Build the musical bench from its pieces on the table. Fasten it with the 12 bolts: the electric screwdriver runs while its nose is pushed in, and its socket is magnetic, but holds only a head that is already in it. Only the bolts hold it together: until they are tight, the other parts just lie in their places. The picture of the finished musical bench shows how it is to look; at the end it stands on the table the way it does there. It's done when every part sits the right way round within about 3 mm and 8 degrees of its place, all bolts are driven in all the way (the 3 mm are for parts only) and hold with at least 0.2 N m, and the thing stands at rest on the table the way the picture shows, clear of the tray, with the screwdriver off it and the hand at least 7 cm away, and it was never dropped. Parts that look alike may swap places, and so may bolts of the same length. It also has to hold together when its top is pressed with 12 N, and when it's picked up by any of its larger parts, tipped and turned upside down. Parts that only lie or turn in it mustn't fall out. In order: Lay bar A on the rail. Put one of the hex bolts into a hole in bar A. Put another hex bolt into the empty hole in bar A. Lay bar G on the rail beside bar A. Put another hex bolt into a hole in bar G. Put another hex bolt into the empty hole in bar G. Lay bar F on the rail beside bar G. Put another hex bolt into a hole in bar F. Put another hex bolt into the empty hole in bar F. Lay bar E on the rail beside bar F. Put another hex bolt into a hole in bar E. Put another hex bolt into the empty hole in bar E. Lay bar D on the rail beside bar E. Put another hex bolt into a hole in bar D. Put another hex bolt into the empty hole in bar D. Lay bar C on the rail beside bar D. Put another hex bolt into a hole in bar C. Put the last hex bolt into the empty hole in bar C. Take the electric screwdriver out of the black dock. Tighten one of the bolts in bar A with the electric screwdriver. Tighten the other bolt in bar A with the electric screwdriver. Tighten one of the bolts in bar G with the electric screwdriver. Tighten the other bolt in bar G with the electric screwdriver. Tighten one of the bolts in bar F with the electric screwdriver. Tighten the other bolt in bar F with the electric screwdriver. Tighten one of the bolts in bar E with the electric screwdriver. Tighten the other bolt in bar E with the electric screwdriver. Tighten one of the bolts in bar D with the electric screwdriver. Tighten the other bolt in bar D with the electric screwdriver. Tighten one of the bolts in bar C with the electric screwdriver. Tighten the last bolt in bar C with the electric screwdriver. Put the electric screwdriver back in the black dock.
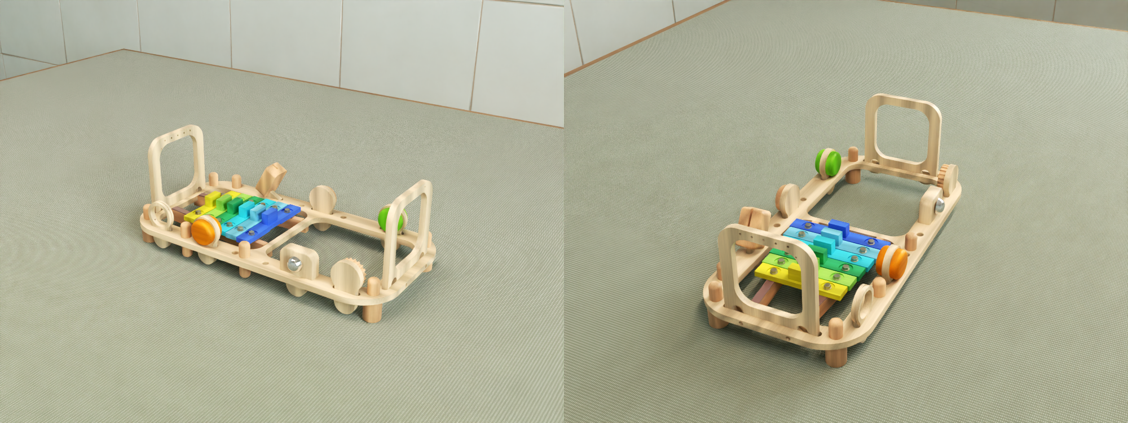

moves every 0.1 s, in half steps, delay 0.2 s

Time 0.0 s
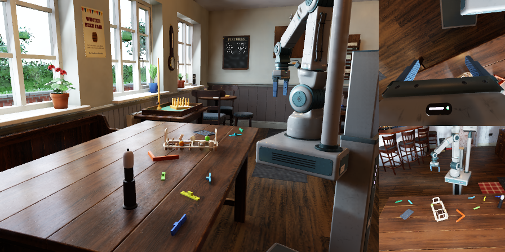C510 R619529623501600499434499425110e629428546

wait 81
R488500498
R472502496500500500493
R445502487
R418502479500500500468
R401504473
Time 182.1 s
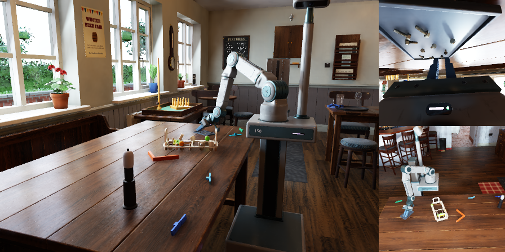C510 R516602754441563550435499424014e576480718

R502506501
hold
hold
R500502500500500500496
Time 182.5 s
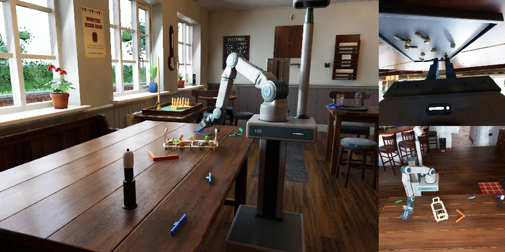C510 R516603754441563550435499424014e576482718

hold
R500502500500500500497
hold
R500502500500500500497
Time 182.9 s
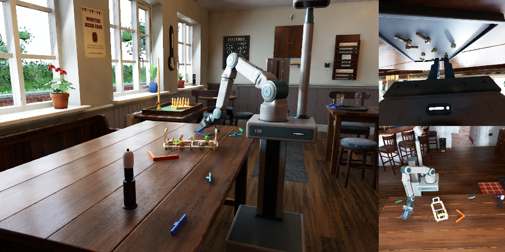C510 R516603754441562551435499424006e576482718

hold
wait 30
R498494499499500497500
R497482501496500494500
R497466503488500487500
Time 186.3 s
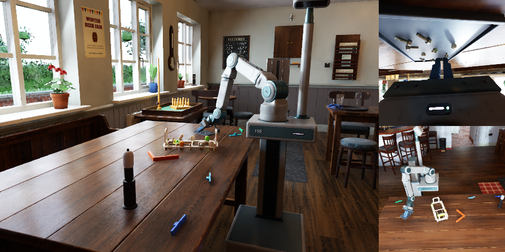C510 R516603754440562551435499424006e576482718

R497452501475500471500
R494442493465500458500
R488440480460500454500
R484442468459500452500
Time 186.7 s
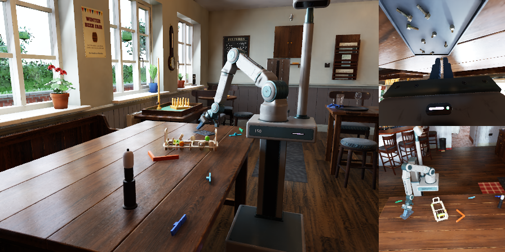C510 R516597755448573544435499424006e576472712

R481444454459502452500
R476448439459512456500
R475460430461528461500
R476472424470542471500
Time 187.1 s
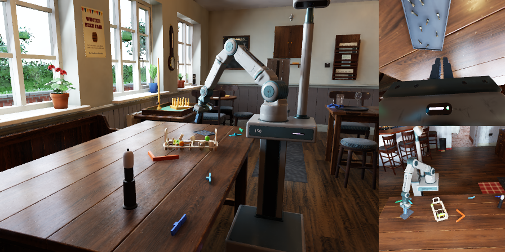C510 R513585748477595519434499425006e567461695

R478482419480554484500
R481486416490560492500
R482490418497562497500
R479494421498562499500
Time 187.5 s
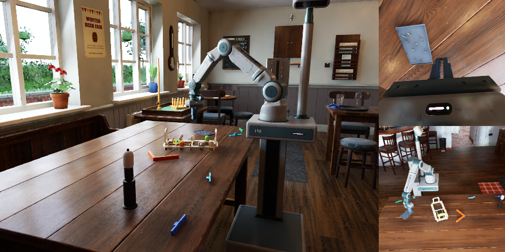C510 R508579732499600500416499447006e557461684

R476494429500562500500
R479496432500562500500
R482500431498562499500e489494451
R484502431496560500500
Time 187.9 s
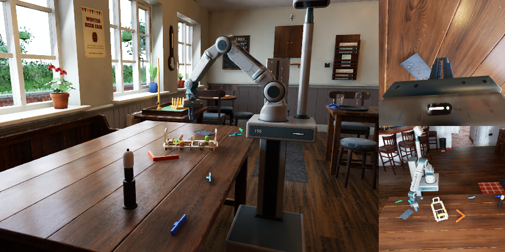C510 R504577716500600499401500490006e553459671

R482500435492560503500
R482500435487560506500
R483502438484560509500
R485502439480558512500
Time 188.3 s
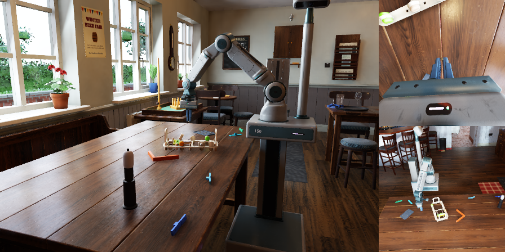C510 R500577702498600496406499534006e551457661

R487500439481556516500
R486502437482556519505
R485506434483556521500
R482510431487556523500
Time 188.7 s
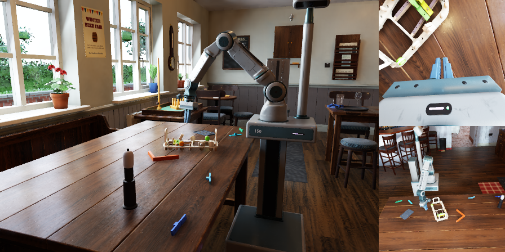C510 R497577687483598486433499574006e554453657

R481512428489556522500
R483510438494548517500
R488510459496532509500e509496521
R491510473498520506500
